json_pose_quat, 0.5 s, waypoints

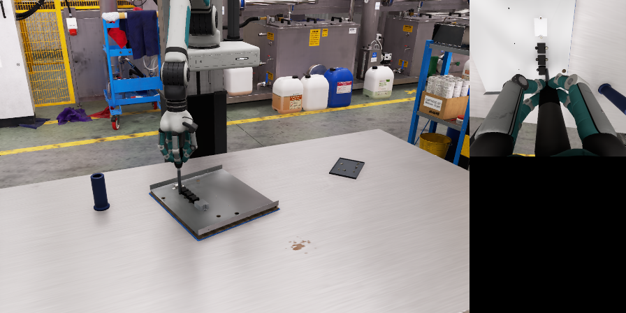R 578 -253 141, 4 -3 -100, -66 -75 -1, 21, tips 0 -20 146, 18 -10 145, 14 12 145, -6 17 144, -17 -1 144. Base. Camera 1704 -528 650, -85 35 -40, 38 93 0
{"arm": {"position": [0.578, -0.253, 0.141], "rotation": [0.006, 0.935, -0.353, 0.026], "gripper": 0.021, "thumb": [0.000, -0.020, 0.146], "index": [0.018, -0.010, 0.145], "middle": [0.014, 0.012, 0.145], "ring": [-0.006, 0.017, 0.144], "little": [-0.017, -0.001, 0.144]}, "base": [0.000, 0.000, 0.000]}

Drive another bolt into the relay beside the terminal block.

{"arm": {"position": [0.577, -0.254, 0.135], "rotation": [0.006, 0.935, -0.352, 0.026], "gripper": 0.022, "thumb": [0.002, 0.011, 0.124], "index": [-0.022, 0.008, 0.109], "middle": [-0.013, -0.018, 0.112], "ring": [0.013, -0.020, 0.106], "little": [0.025, 0.004, 0.105]}}
